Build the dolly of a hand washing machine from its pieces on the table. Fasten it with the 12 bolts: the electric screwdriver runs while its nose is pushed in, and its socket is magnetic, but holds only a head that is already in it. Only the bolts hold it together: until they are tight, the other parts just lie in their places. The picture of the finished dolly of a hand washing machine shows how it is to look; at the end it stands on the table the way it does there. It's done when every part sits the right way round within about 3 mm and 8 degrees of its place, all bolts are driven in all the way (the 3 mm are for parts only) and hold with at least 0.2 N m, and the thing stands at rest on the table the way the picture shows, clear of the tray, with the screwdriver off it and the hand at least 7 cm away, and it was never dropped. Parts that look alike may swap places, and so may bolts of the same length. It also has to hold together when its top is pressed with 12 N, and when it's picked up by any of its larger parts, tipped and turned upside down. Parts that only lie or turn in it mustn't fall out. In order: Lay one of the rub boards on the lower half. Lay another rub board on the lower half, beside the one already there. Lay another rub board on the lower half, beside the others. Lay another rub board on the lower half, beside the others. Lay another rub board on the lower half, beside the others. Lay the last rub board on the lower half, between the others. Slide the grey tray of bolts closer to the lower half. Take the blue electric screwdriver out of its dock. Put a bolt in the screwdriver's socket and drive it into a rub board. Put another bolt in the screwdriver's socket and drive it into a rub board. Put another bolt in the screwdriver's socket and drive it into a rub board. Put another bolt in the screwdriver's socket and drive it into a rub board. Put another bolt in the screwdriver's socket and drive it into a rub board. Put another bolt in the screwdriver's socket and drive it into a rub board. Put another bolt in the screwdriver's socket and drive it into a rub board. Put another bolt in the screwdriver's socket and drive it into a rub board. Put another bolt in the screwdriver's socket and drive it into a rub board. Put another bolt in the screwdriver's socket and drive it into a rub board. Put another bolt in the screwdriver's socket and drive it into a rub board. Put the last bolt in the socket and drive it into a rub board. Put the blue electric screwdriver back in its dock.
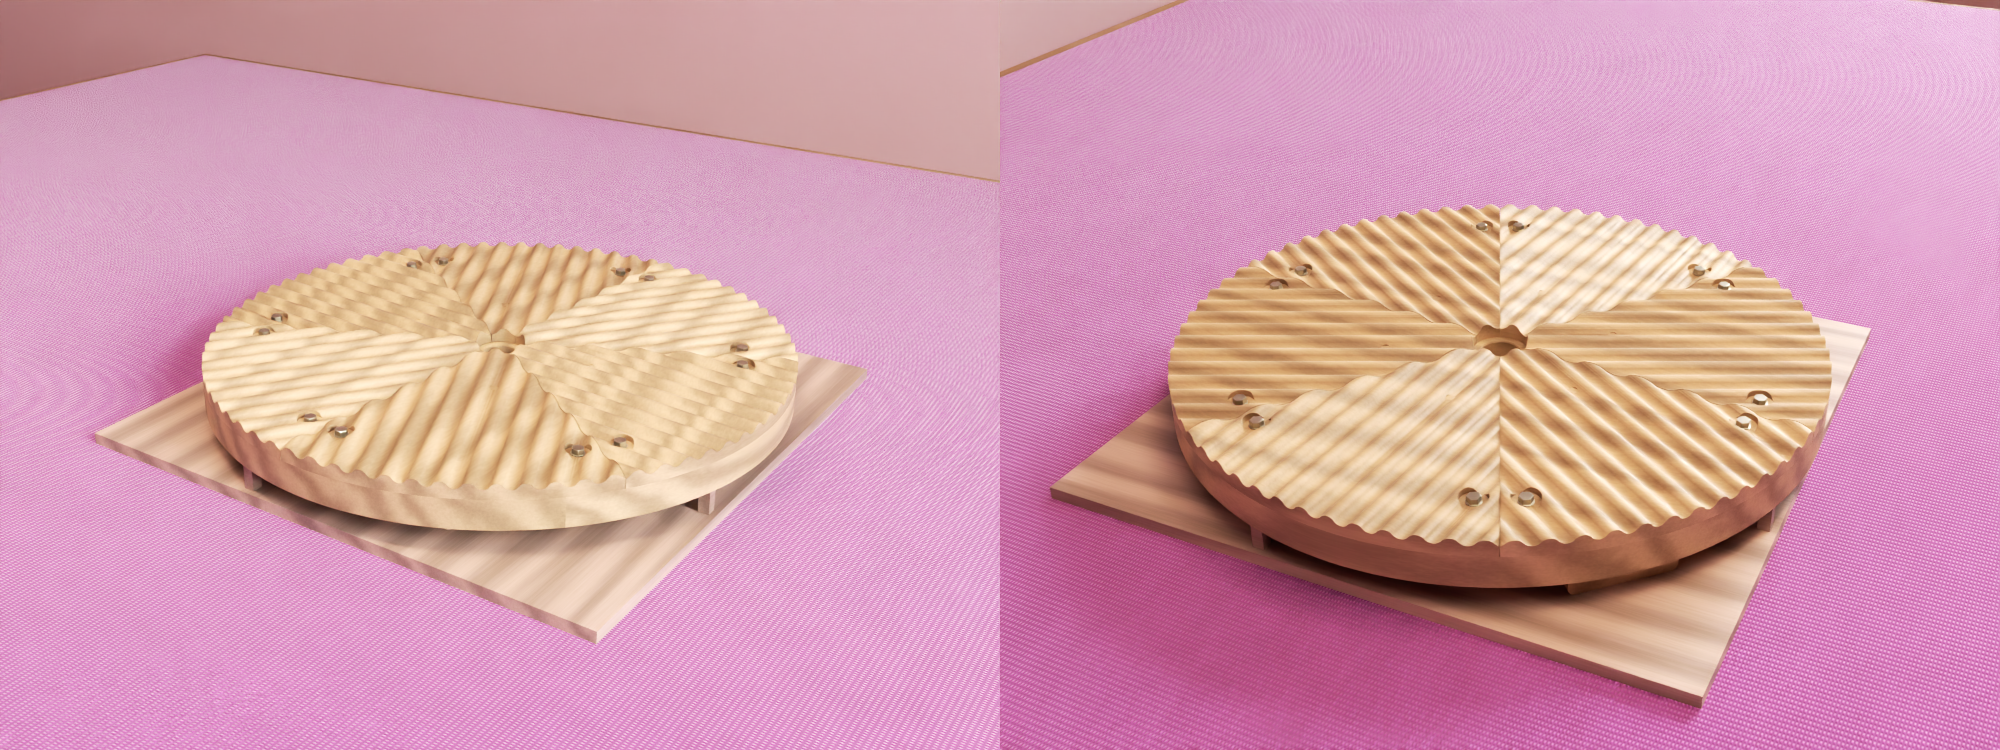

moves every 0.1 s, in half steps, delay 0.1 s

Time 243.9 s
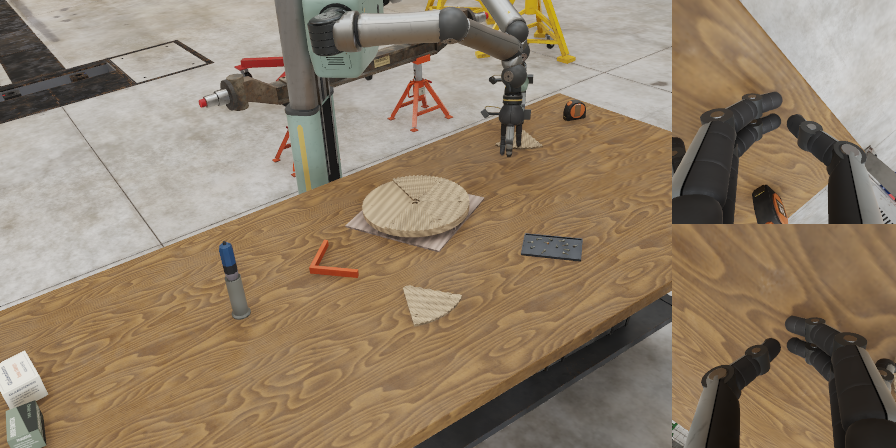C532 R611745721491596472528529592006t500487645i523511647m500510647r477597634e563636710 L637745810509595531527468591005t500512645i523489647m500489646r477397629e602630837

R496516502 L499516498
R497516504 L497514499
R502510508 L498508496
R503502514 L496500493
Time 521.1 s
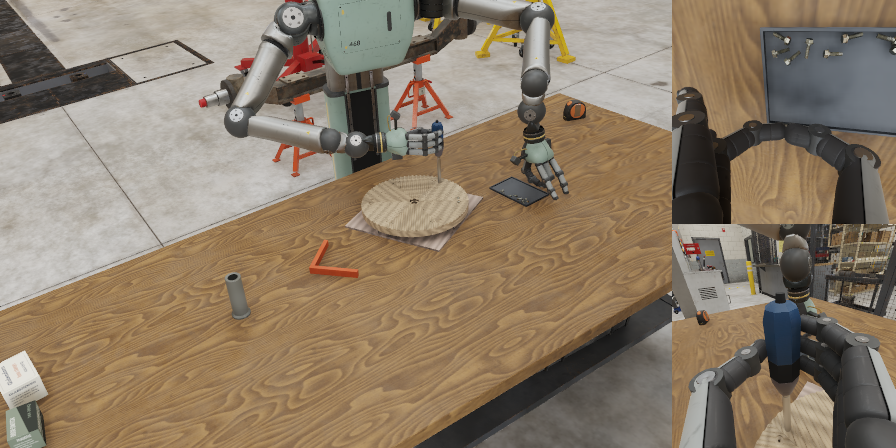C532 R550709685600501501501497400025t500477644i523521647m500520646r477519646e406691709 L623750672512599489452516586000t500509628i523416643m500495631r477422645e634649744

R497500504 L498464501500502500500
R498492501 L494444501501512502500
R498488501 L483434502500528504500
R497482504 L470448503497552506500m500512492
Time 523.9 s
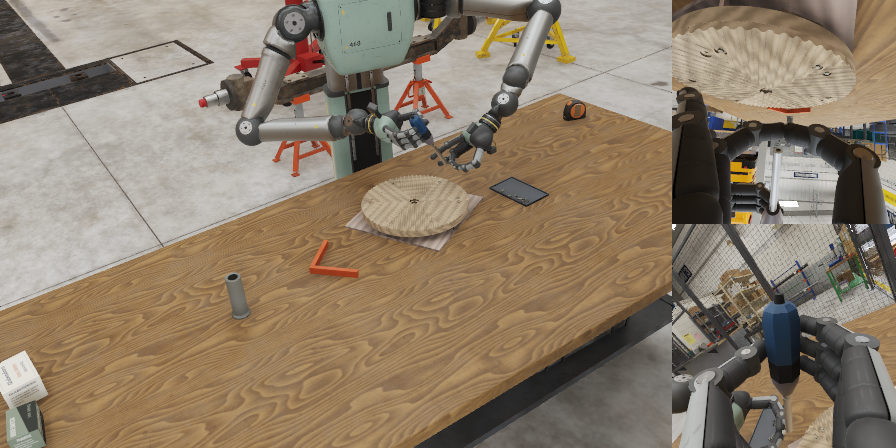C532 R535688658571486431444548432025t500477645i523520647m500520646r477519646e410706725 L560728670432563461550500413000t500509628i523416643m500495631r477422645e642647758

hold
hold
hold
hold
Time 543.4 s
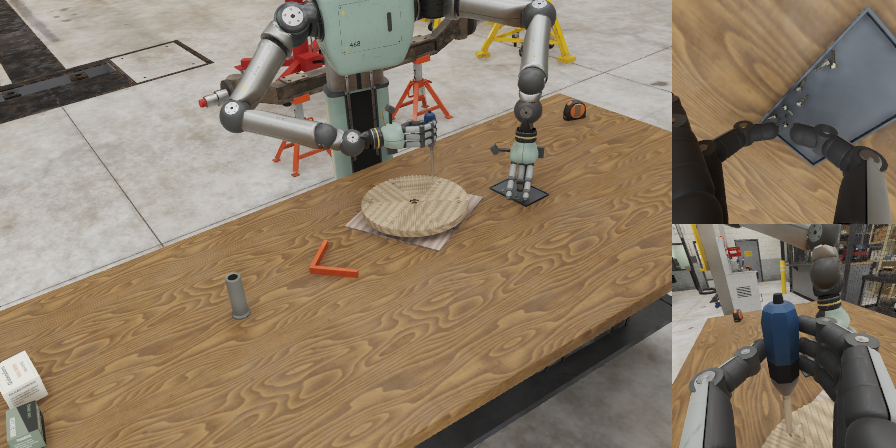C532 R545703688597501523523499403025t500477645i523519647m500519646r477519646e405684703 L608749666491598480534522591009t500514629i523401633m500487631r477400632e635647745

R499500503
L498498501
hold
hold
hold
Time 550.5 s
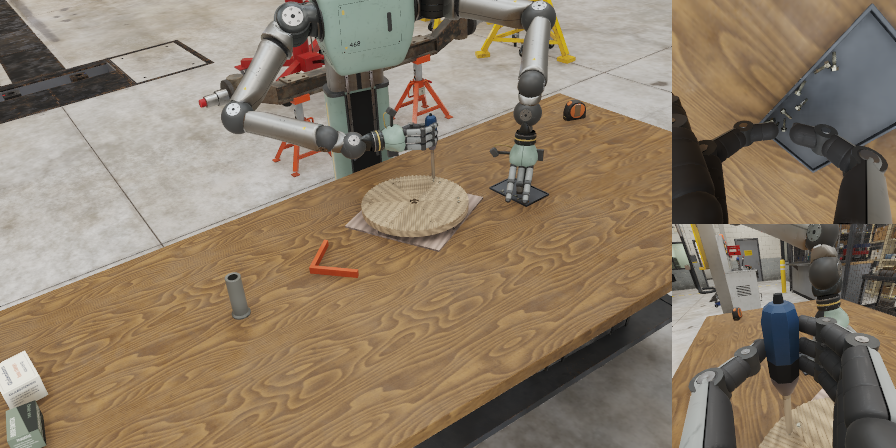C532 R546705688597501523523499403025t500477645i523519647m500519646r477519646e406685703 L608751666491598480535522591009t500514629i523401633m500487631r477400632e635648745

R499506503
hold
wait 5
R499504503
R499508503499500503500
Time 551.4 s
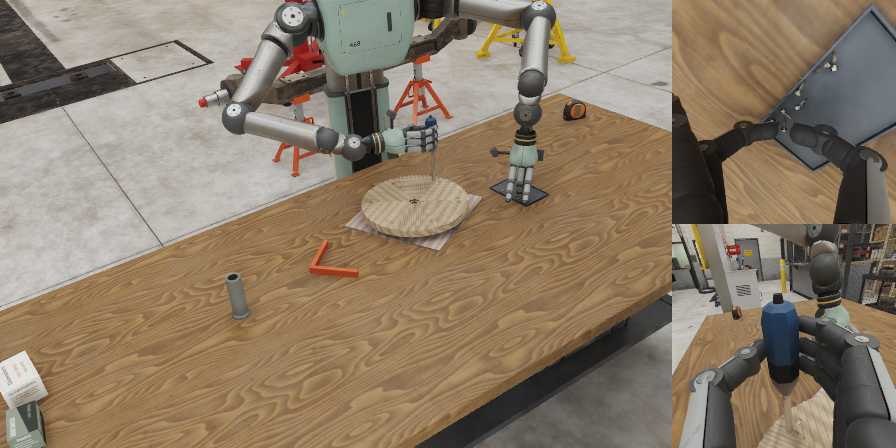C532 R546706688597501523523499403025t500477645i523519647m500519646r477519646e406685704 L608751666491598480535522591009t500514629i523401633m500487631r477400632e635648745

Rr500481492
R498504501
hold
R498504501
R498506501
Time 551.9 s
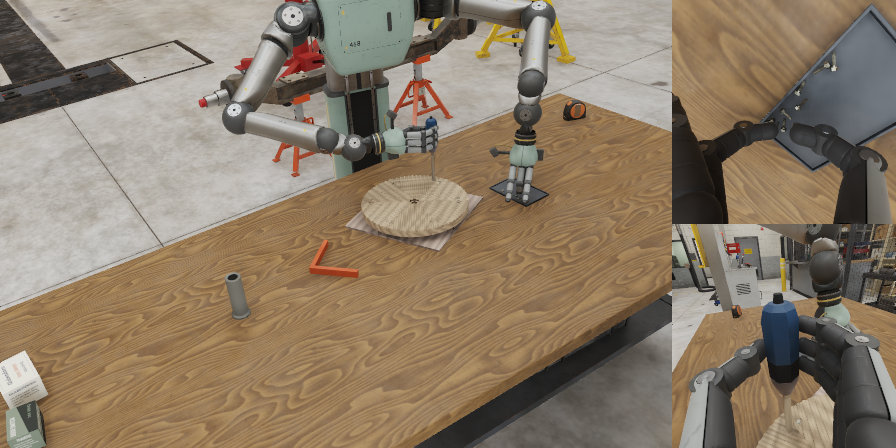C532 R546707688597502523523498403025t500477645i523519647m500519646r477519646e407685704 L608751666491598480535522591009t500514629i523401633m500487631r477400632e635648745

R498508501
R496510502
R496510502
L500500500500498500500
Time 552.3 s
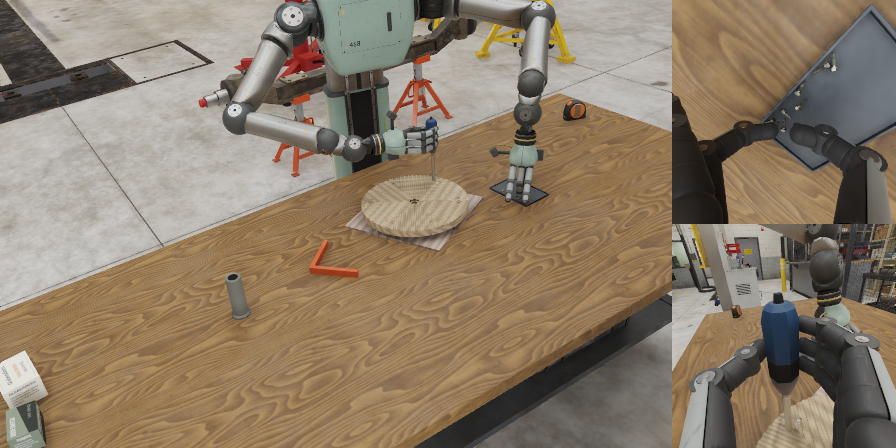C532 R546707688597502523523498403025t500477645i523520647m500519646r477519646e407686704 L608751666491598480535522591009t500514629i523401633m500487631r477400632e635648745

R499510503 L500504500500496500500
R499512503 L498510501500492500500
L499512503500490500500
R496510502 L499512503500490500500
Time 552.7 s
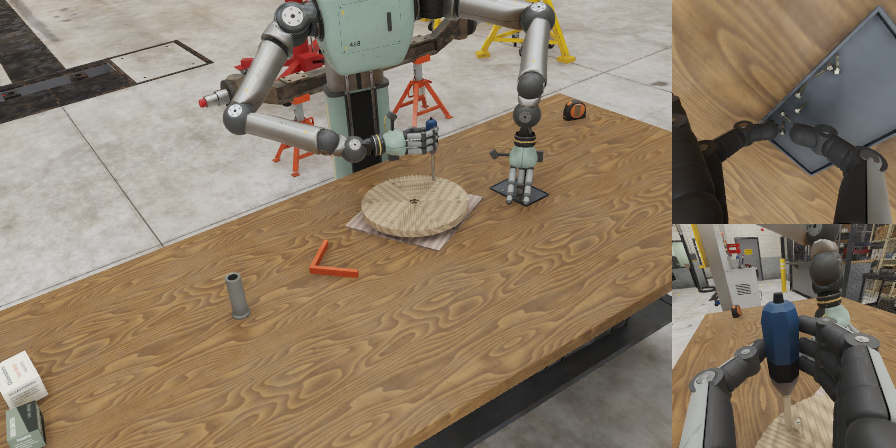C532 R546708688597502523523498403025t500477645i523520647m500519646r477519646e407686704 L608752666492598480531522593009t500514629i523401633m500487631r477400632e634649745

R496510502 L500510500500492500500
R496512502 L500510500500494500500
L501510502
L501508502
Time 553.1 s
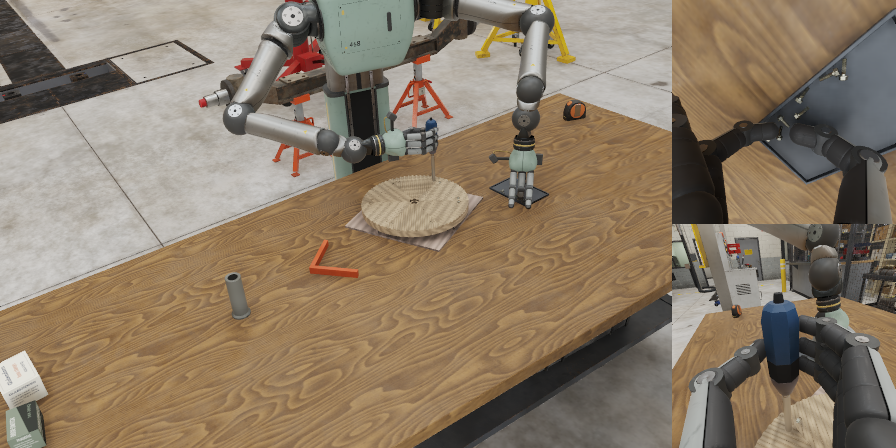C532 R546708688597501523523498403025t500477645i523520647m500519646r477519646e407686704 L608755666493598479526522594009t500514629i523401633m500487631r477400632e634651744

R498512501 L500506500
L499502503
L500502504502500499500
R498512501 L501502506504500500500
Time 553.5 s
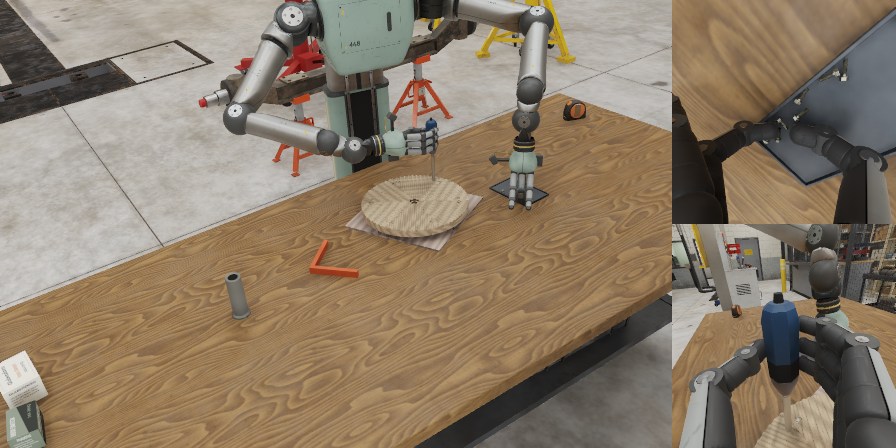C532 R546708688597501523523498403025t500477645i523520647m500519646r477519646e407686704 L608756666493598480526522594009t500514628i523401633m500487631r477400632e633652744

L500502509506500503500t500501501
R497512504 L500502509506500506500
L501502506505500504500t500502501
L500504504504500500500
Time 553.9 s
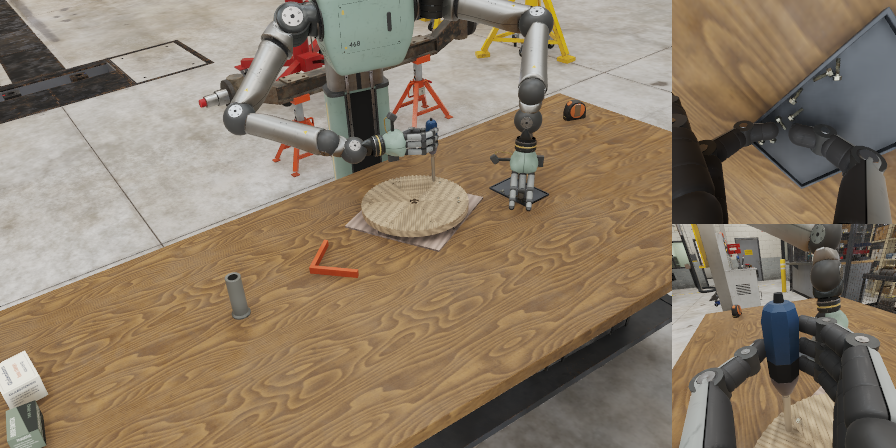C532 R546708688597501523523498403025t500477645i523520647m500519646r477519646e407686704 L608756667491598484525518595008t500513628i523401633m500487631r477400632e633652743

Rt500532485 Lt500502502
Ri500483494r500481493 Lt500503502
R498512501 Lt500501502m500501500
Lt500497501m500504500
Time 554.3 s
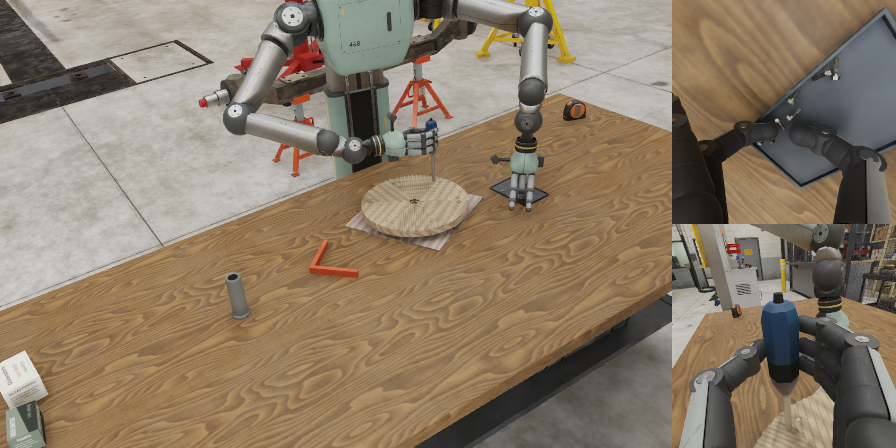C532 R546708688597501523523498403025t500477645i523520647m500519646r477519646e407686704 L608756668491598485525517595008t500513628i523401633m500487630r477400632e632652742

Lt500496501m500505500
Lm500505500
R498512501 Lt500497501m500505500
Lt500497501m500504500
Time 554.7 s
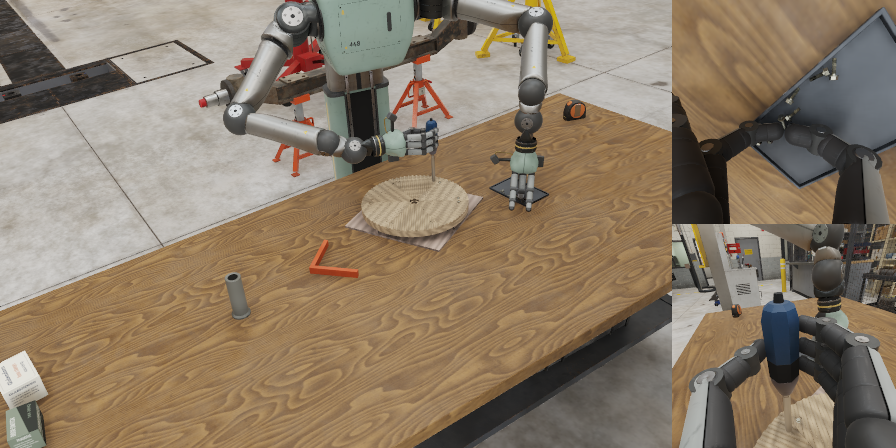C532 R546709688597502523523498403025t500477645i523520647m500519646r477519646e407686704 L608756668491599485525516595000t500510628i523401633m500492630r477400632e632652742

Lt500497501
R496512502 Lt500501500m500502499
Lt500499499i500498498m500506496r500499499
L500500500t500496497i500501501m500511493r500502501
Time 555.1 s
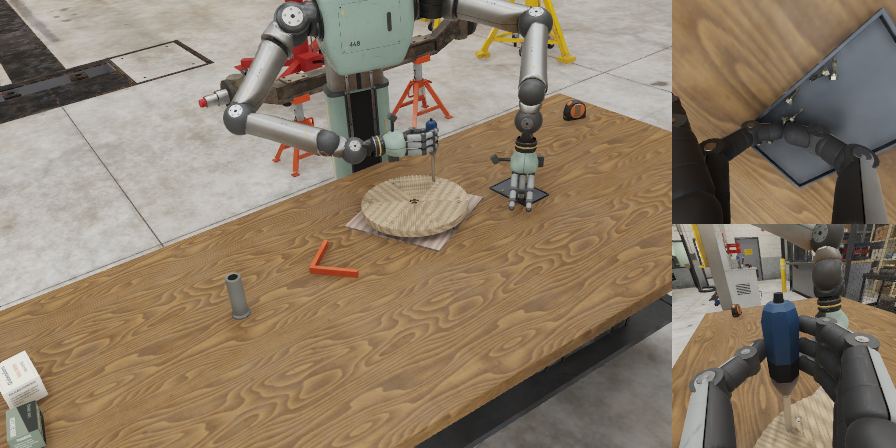C532 R546709688597502523523498403025t500477645i523520647m500519646r477519646e407686704 L608756668491599485525517595000t500508628i523401633m500493631r477400632e632652742

R498512501 L500494500t500494497i500504503m500512492r500505504
L500486500i500505504r500506504
L500480500i500506504m500512492r500504503
L499474503i500506504r500502502
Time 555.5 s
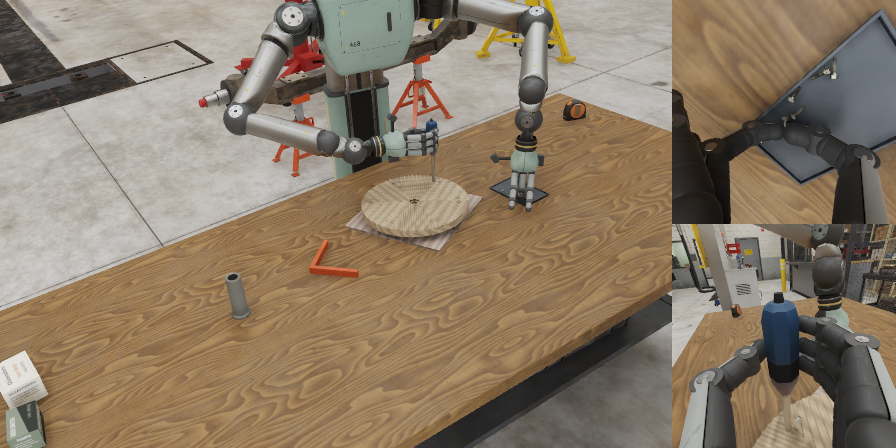C532 R546709688597501523523498403025t500477645i523520647m500519646r477519646e407686704 L608755668491598485525517595000t500509628i523406636m500494631r477409639e632651742

L499470503
R496512502 L498478501t500493496i500506503r500500499
Li500506503r500501500
Li500506503r500503502
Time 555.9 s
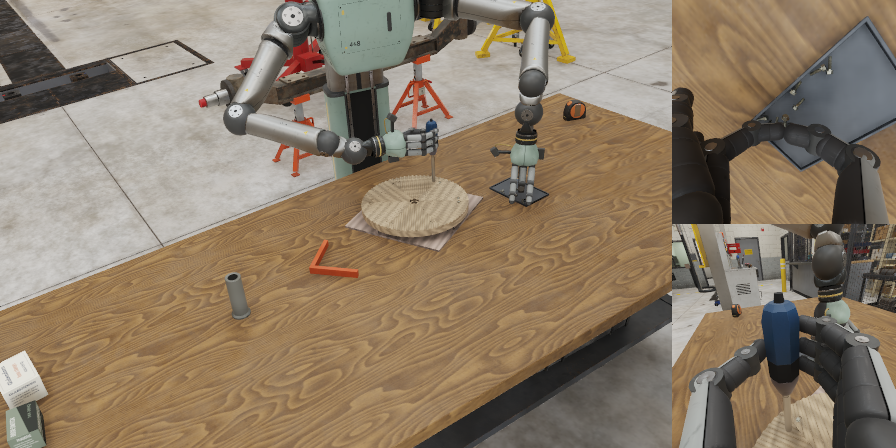C532 R546709688597501524524498403025t500478644i523520647m500520647r477520646e407686704 L608750668491598485525517595000t500509628i523413641m500494631r477411640e634649744

R498514501t500529487i500480492r500479491 L500498500i500506503r500507504
Rm500480492 Li500506503r500506503
Rt500530486 Li500505502r500503502
Rt500531486i500482493r500481492 Lr500503501
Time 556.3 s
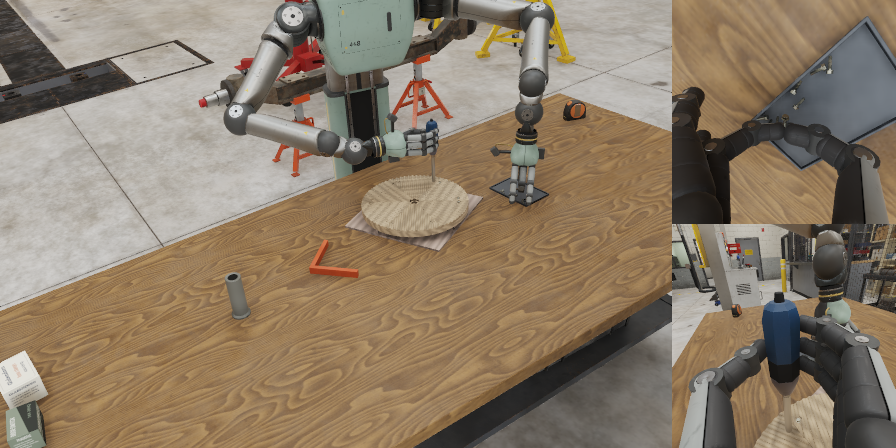C532 R546709688597501524524498403025t500477645i523520647m500520646r477519646e407687704 L608750668491598485525517595000t500509628i523420644m500494631r477417643e634649743

Rm500481493
Lr500501500
Lr500503501
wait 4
R496510502 L498496501
R496500500 L499486503
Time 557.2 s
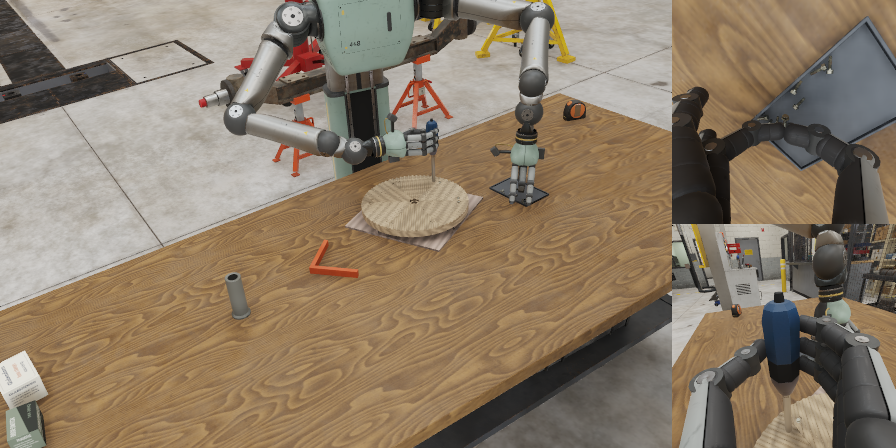C532 R546709688597501523523498403025t500477645i523520647m500519646r477519646e407687704 L608750668491598485525517595000t500509628i523422645m500494631r477422645e634649743

R496486500 L499470503
R496472502 L495448503500498504500
R498458501500502500500 L486436503499492510500
R494438494504510498500 L465440508495480523500e520484528
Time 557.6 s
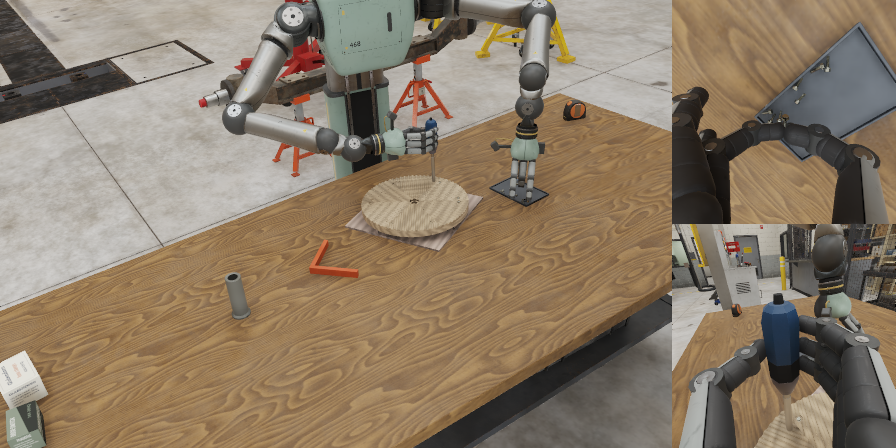C532 R546707688597503523523499403025t500477645i523520647m500519646r477519646e406686704 L608744668490598485524517595000t500509628i523422645m500494631r477422645e635646745

R491436487508520498500 L446460514494468535500
R486452474514532497500 L437474514493464542500
R483476461521542493500 L439486513497464545500
R483484457524546489500 L440488512498466547500
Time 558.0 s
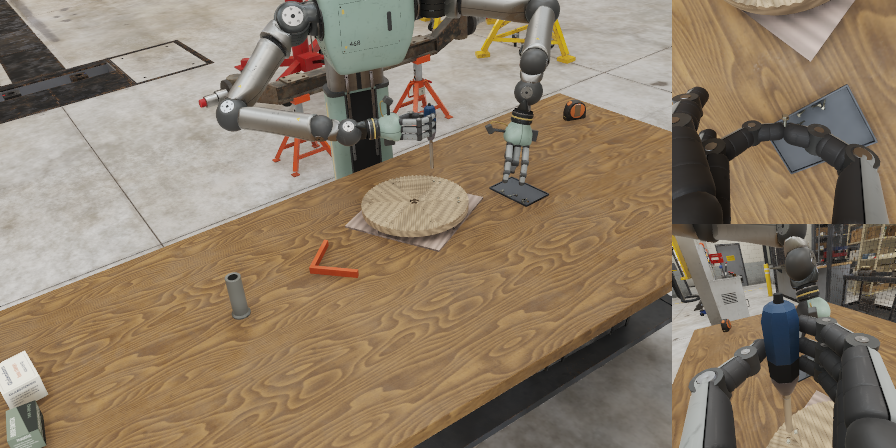C532 R544695684600500509509505400025t500477645i523520647m500519646r477519646e401684707 L597734669472593477499524597000t500508628i523422645m500494631r477422645e640646754

R480486456523546488500 L439488513501466547500
R480486456522548486500 L435486515505468550500
R481486458521548484500 L432486512505470550500
R483486457522546481500 L424486507506474545500e503530521
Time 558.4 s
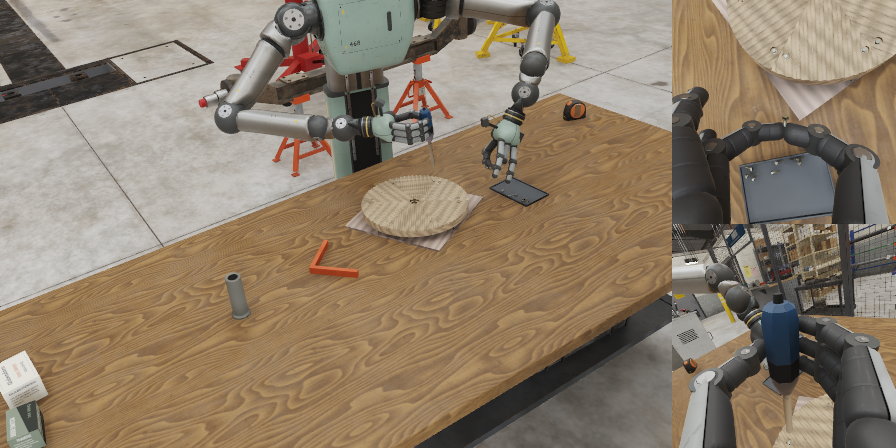C532 R540692673596494474476523406025t500477645i523519647m500519646r477519646e398690716 L583731672448579468467516593000t500508628i523422645m500494631r477422645e644653764

R485486456521546480500 L417486502507478542500
R486488458517544481500e547554531 L418488492504488528500
R487488464515538481500 L427490487502496512500
R490492474510528485500 L447492490
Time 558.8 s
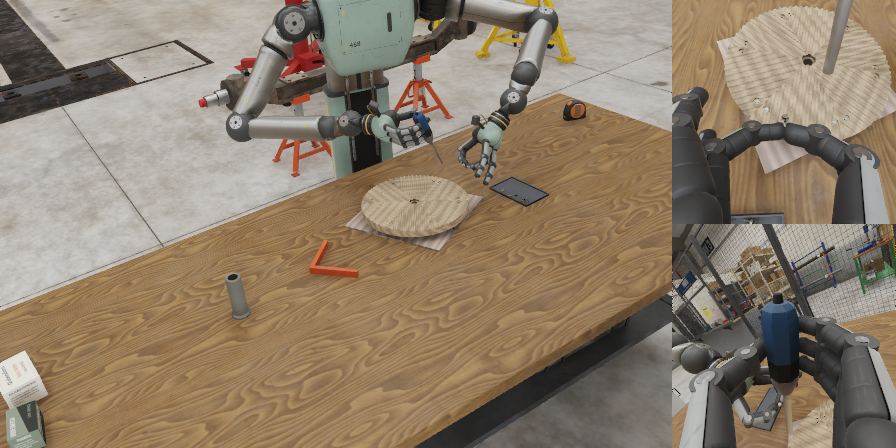C532 R537689662581488442451541423025t500477645i523519647m500519646r477519646e405702723 L566728671433564461450501587000t500508628i523422645m500494631r477422645e643659766

R493496483508520489500 L465496494
L483496498
R500496500
hold
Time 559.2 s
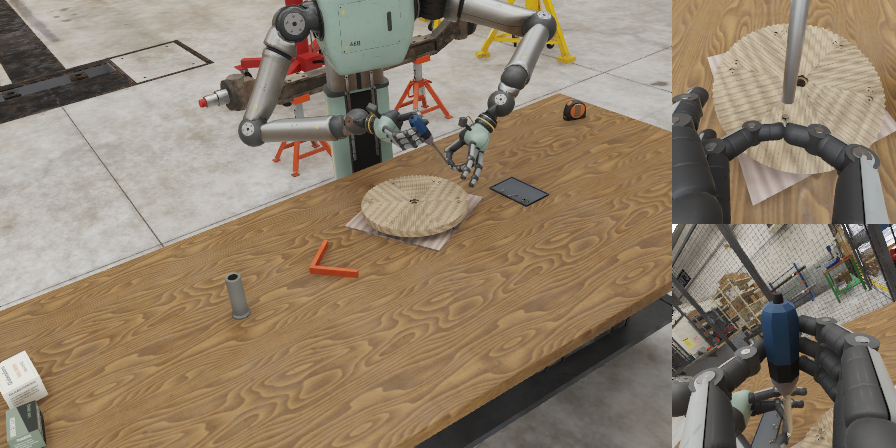C532 R535688658570486430444549434025t500477645i523519647m500519646r477519646e411708728 L558727669433563462450499587000t500508628i523422645m500494631r477422645e641661762

Lm500512493
hold
hold
hold
hold
hold
hold
Ri500483494
hold
hold
hold
hold
hold
hold
hold
Lt500493495
hold
hold
hold
hold
hold
hold
hold
hold
hold
hold
Rt500532485
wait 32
Rm500481492
hold
hold
hold
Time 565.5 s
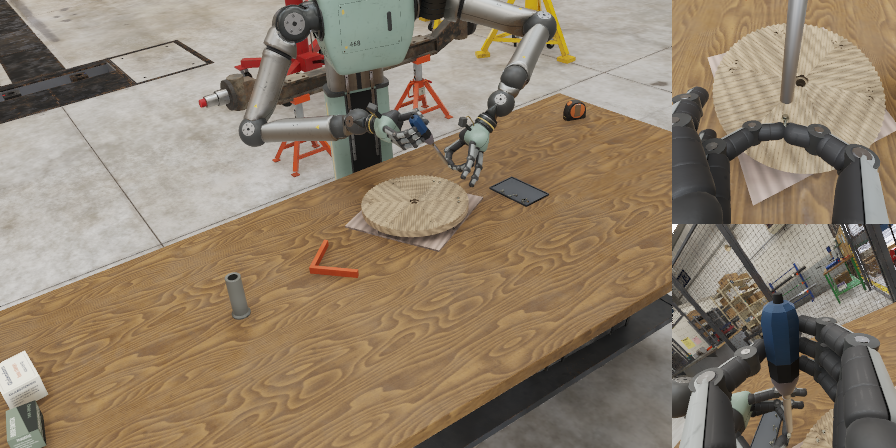C532 R535688658570486430444549434025t500477645i523519647m500519646r477519646e412708727 L558727669433563462450499587000t500509628i523422645m500494631r477422645e641661762

hold
hold
hold
hold
hold
Ri500484494
hold
hold
hold
hold
hold
hold
hold
hold
hold
hold
hold
hold
hold
hold
Lm500511493
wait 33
Lm500511494
hold
hold
hold
L498496501m500510494
L495490498t500494495m500509494
L491486496t500494496m500508495
L491486496t500495496
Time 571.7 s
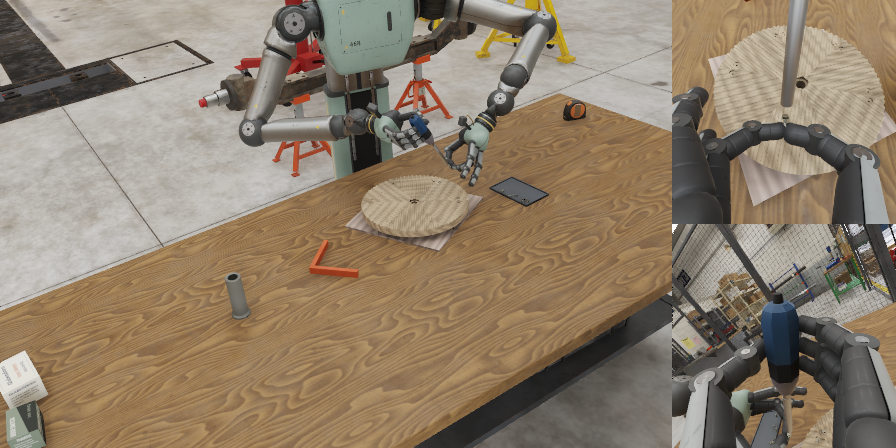C532 R535688658570486430444549434025t500477645i523519647m500519646r477519646e412708727 L557726669433563462450500587000t500508628i523422645m500494631r477422645e641661761

L493488499m500507496
L493488499
L493488499
L493488499t500497498
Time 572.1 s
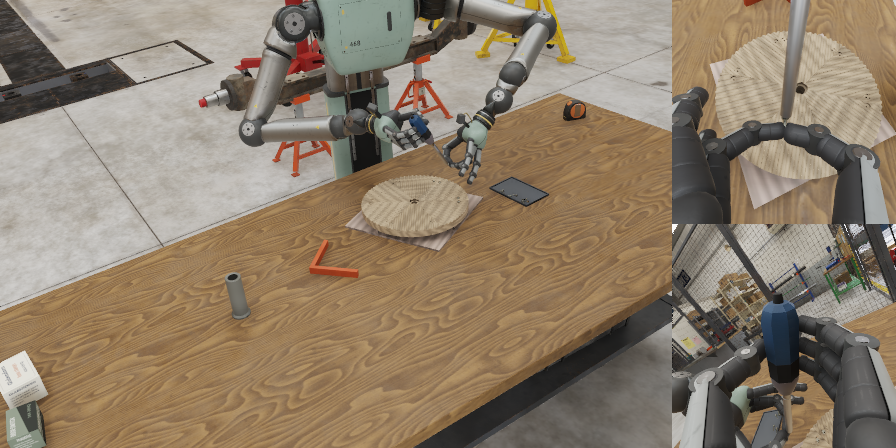C532 R535688658570486430444549434025t500477645i523519647m500519646r477519646e412708727 L556724668433563462450499587000t500508628i523422645m500494631r477422645e640660760

L493488499t500497499m500508495
Ri500484495 L492490498
L492490498
L494486497
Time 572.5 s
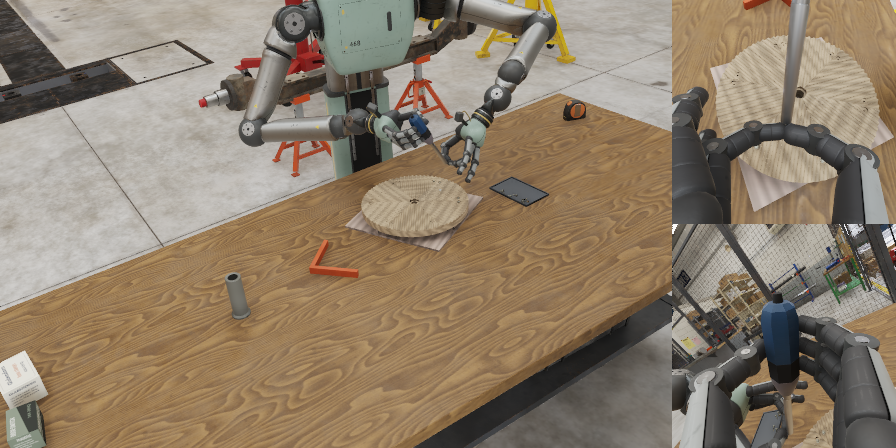C532 R535688657570485430444549434025t500477645i523519647m500519646r477519646e412708727 L555722667433563462450499587000t500508628i523422645m500495631r477422645e640660760

L492484498i500499500m500506496r500499500
L493486499m500507495
Ri500484494 L495488498r500501500
Li500501500r500501500
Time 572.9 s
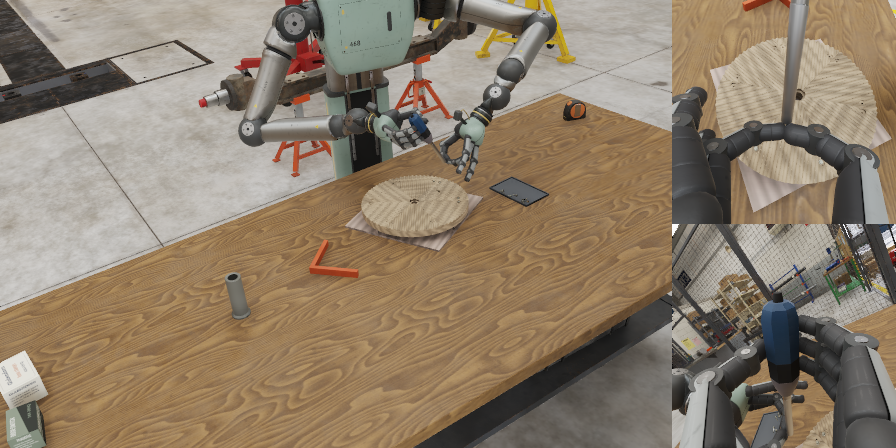C532 R535687657570485430444549433025t500477645i523520647m500519646r477519646e412708727 L554721667433564462450499587000t500508628i523421645m500495631r477421645e640660759

L496492497
L499498498
L501502502
L501500502
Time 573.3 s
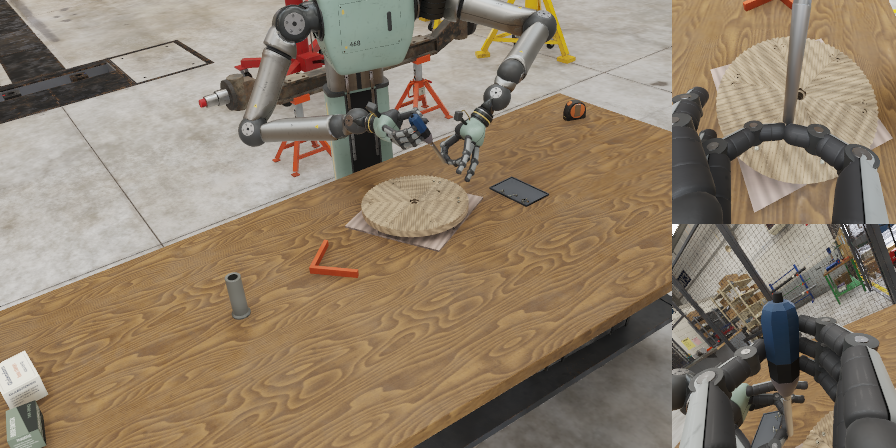C532 R535687657570485430444549433025t500477645i523520647m500519646r477519646e411708727 L555722667433563462450499587000t500508628i523423645m500495631r477422645e640660759

hold
hold
hold
Rr500481493
hold
hold
hold
hold
hold
hold
Rm500482493
hold
hold
hold
hold
hold
hold
hold
hold
hold
hold
hold
hold
hold
hold
hold
hold
hold
hold
hold
hold
hold
hold
Ri500483494
hold
hold
hold
hold
hold
hold
hold
hold
Rr500482493
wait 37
Rr500482494
hold
hold
hold
Ri500483493
hold
hold
hold
hold
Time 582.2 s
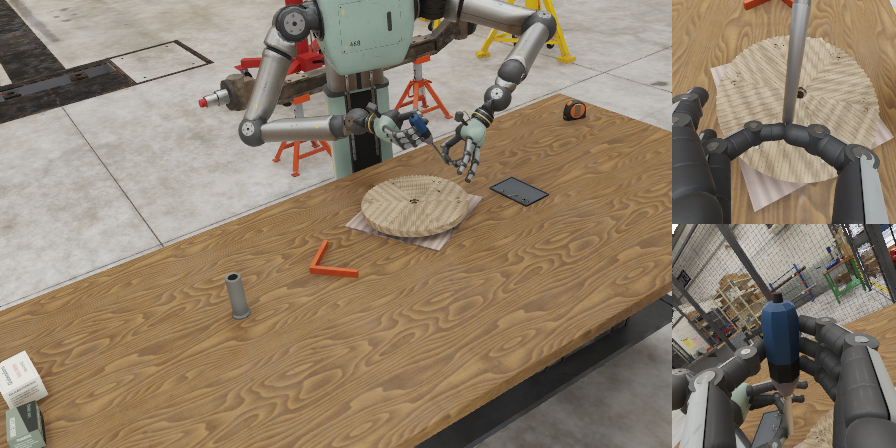C532 R535688657570486430444549433025t500477645i523519647m500519646r477519646e412708727 L555722667433563462450499587000t500508628i523422645m500495631r477422645e640660759

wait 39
Rr500482493
hold
hold
hold
hold
hold
hold
hold
hold
hold
hold
hold
Rt500532484
hold
hold
hold
Rt500532485
hold
hold
hold
hold
hold
hold
hold
hold
hold
hold
hold
hold
hold
hold
hold
hold
hold
hold
hold
hold
hold
hold
hold
hold
hold
Li500499500m500507496r500499500
L499498503t500499499i500492496m500503497r500492496
R495500503 L502502504t500503500i500482490m500497499r500486492
R483496498 L502506504t500505501i500482489m500494500r500480487
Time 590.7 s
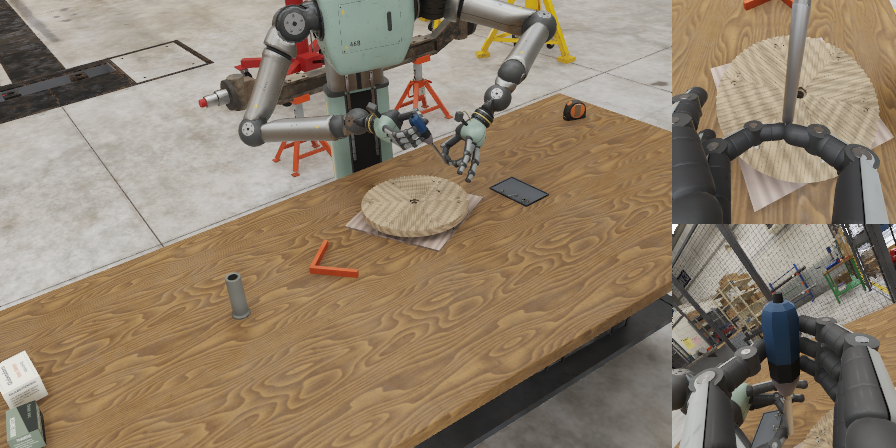C532 R535688657570486430444549433025t500477645i523520647m500519646r477519646e412708727 L555722667433563462450499587000t500508628i523420644m500495631r477420644e640660760

R466490491 L505510504i500487491m500494500
R442488486 L506514506i500490492r500488491
R424484482e432450496 L509512509
R411480478 L520502512
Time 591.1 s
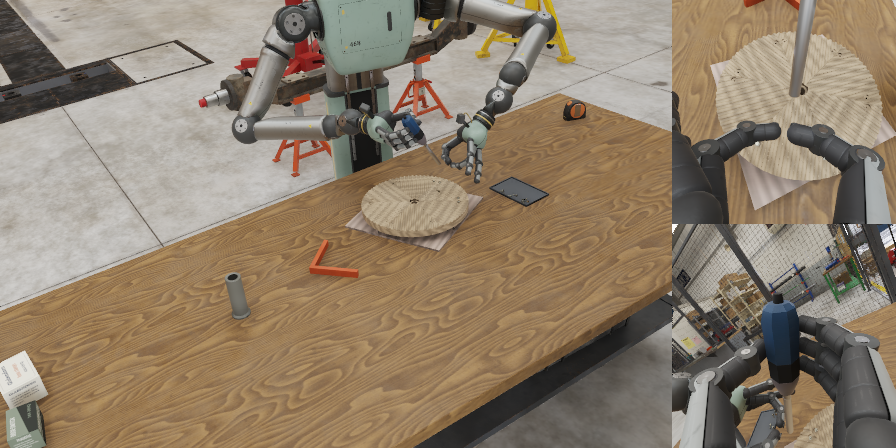C532 R528687656570486430444549434025t500477645i523520647m500519646r477519646e405704728 L556724668433563462450500587005t500512629i523402633m500489630r477401632e640661760

R408478477 L534490513496502497500e512482518
R417480482 L550482516490510490500
R431482486 L552480515481522481500
R449488489 L529488511468538467500
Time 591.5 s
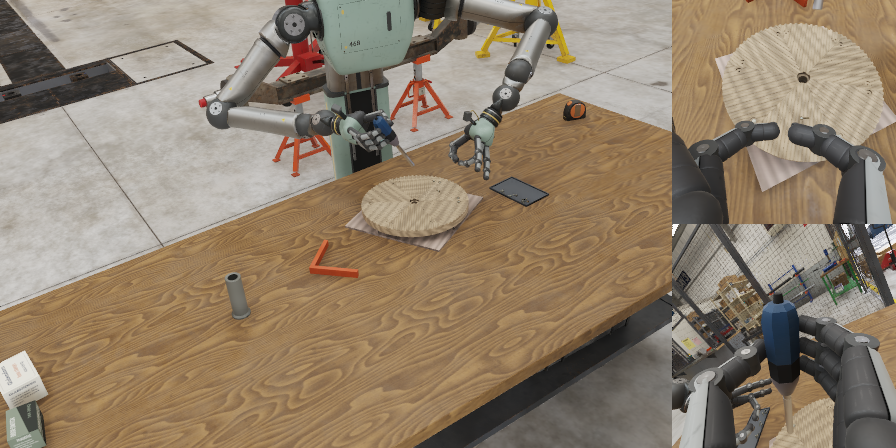C532 R509683651570486430444549433025t500477645i523520647m500519646r477519646e388689729 L563723670433564462453504588007t500513629i523398629m500488631r477398629e643657765

R468492492 L504498507459550459500
L490502503457556455500
R496498500 L488502502460558456500
L486500503460560456500e489474463
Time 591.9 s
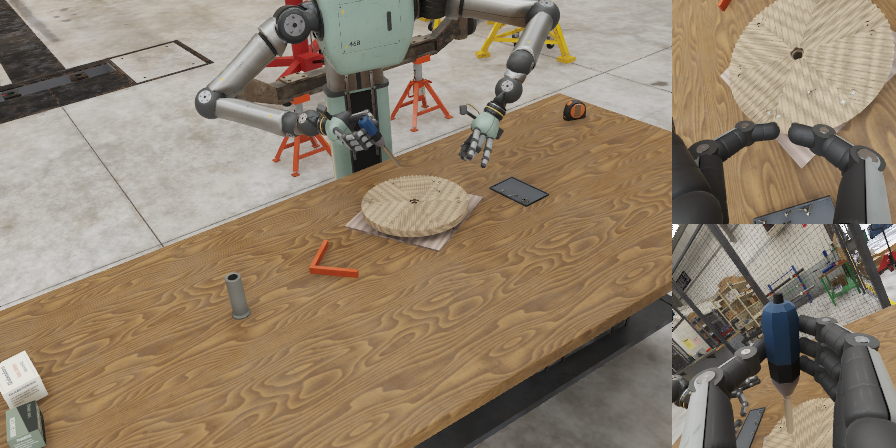C532 R501682649570486430444549433025t500477645i523520647m500519646r477519646e382682730 L567723672440572464491538592007t500513629i523398629m500488631r477398629e643653763

L489500504463562457500
L489500504465564457500
L487504505466566459500
L488502502466568459500
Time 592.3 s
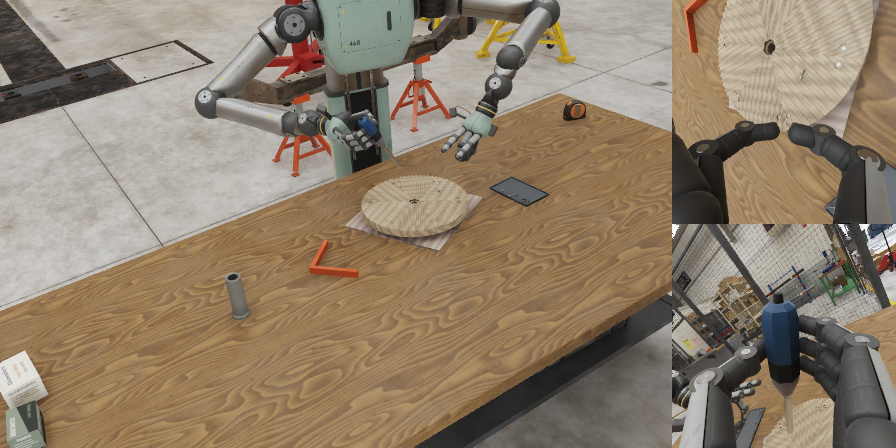C532 R501682649570486430444549433025t500477645i523520647m500519646r477519646e382682730 L564723672449580469546556569007t500513629i523398629m500488631r477398629e641648756

L488502502469568460500
L489500504474568462500e476468456
L487500505475572463500
L488502502478574464500
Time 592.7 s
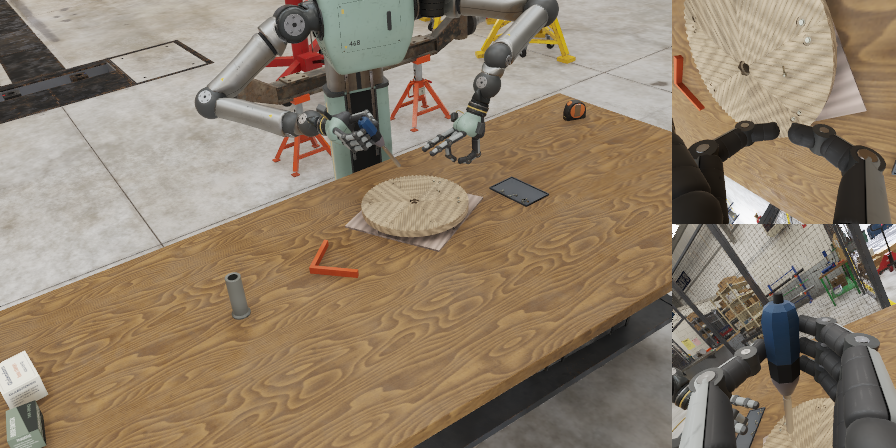C532 R501682649570486430444549433025t500477645i523520647m500519646r477519646e382682730 L562724673459587473586546521007t500513629i523398629m500488631r477398629e637643748

L489504504481572465500
L488500502481574465500e466466455
L486502503484576467500
L488502502487578468500
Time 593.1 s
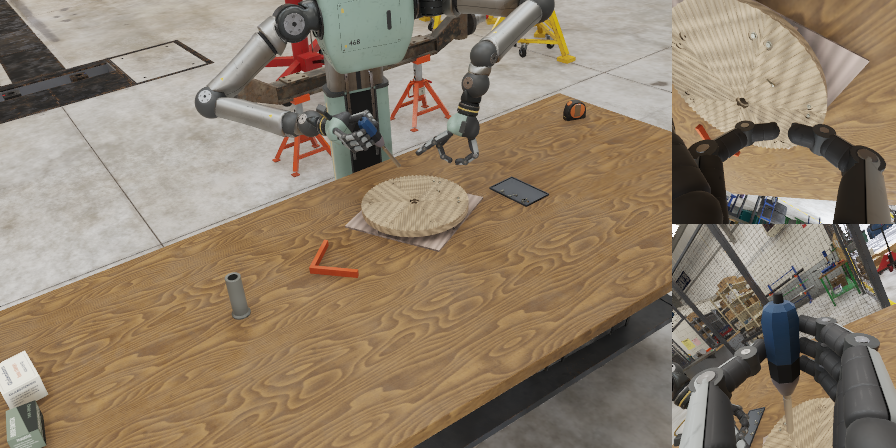C532 R501682649570486430444549433025t500477645i523520647m500519646r477519646e382682730 L560725673470593479591521464007t500513629i523398629m500488631r477398629e631636739

L489502504488578470500
L489502504491578471500e456468460
L489502504494578472500
L488502502495580473500
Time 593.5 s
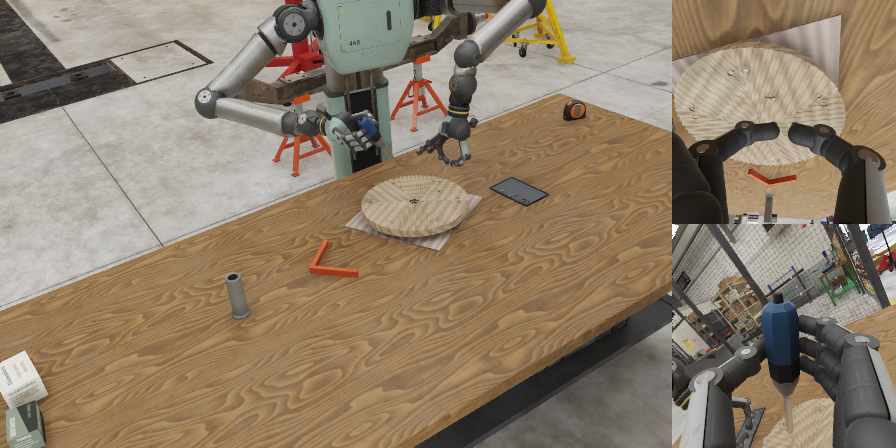C532 R501682649570486430444549433025t500477645i523520647m500519646r477519646e382682730 L557726673482597485556498418007t500513629i523398629m500488631r477398629e622630730

L488502502497580474500
L489502504501580477500e440468465
R502498504 L489502504504580477500
L489502504505582477500
